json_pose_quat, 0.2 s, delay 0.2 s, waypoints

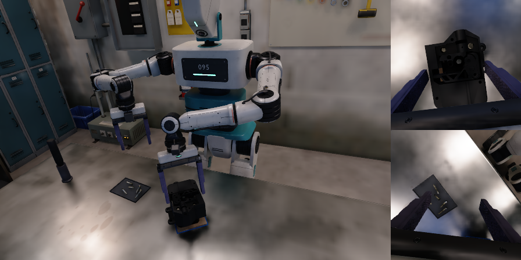R 401 -220 177, 0 0 -100, -65 76 0, 99. L 524 61 94, 20 17 -97, 64 -77 0, 115. Base. Camera 1071 412 703, -78 -40 -48, -41 91 -9
{"right": {"position": [0.401, -0.220, 0.177], "rotation": [0.000, -0.347, 0.938, 0.002], "gripper": 0.099}, "left": {"position": [0.524, 0.061, 0.094], "rotation": [0.045, -0.932, -0.340, -0.121], "gripper": 0.115}, "base": [0.000, 0.000, 0.000]}

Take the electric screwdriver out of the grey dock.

{"right": {"position": [0.401, -0.220, 0.178], "rotation": [0.001, -0.346, 0.938, 0.002]}, "left": {"position": [0.520, 0.056, 0.131], "rotation": [0.044, -0.930, -0.342, -0.128]}}
